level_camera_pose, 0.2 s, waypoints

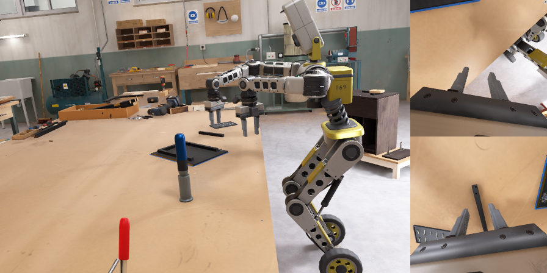R 21 441 1926, 0 100 0, -65 0 -76, 45. L 162 398 1485, 1 100 0, 92 -1 40, 45. Base. Camera 521, -2 26 97, 100 8 0
R505610732500600500435500424045 L540599621501600500592499540045 B500500500

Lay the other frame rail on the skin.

hold
